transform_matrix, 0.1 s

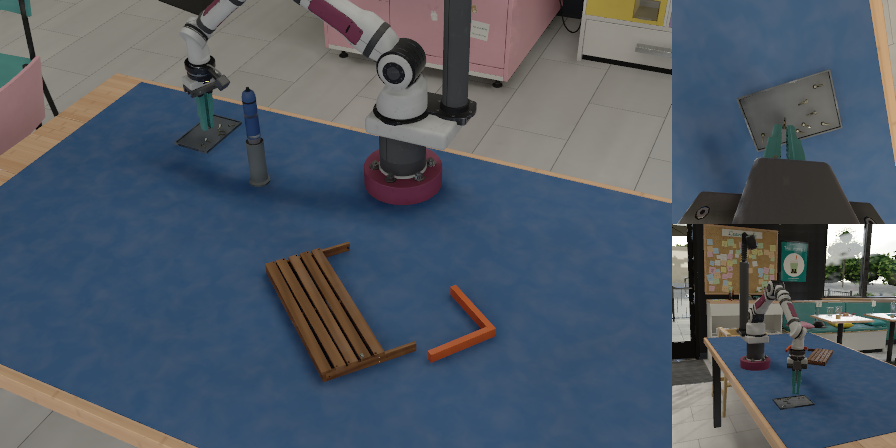R 18 -502 43, -3 -8 -100, -91 41 0, 6. Camera 1446 665 1130, -68 -40 -61, -46 88 -6
matrix: -0.407 -0.913 -0.034 0.018 -0.910 0.408 -0.077 -0.502 0.084 -0.001 -0.996 0.043; gripper: 0.006

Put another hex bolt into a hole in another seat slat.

matrix: -0.408 -0.913 0.008 0.048 -0.913 0.409 0.013 -0.479 -0.015 -0.002 -1.000 0.050; gripper: 0.000
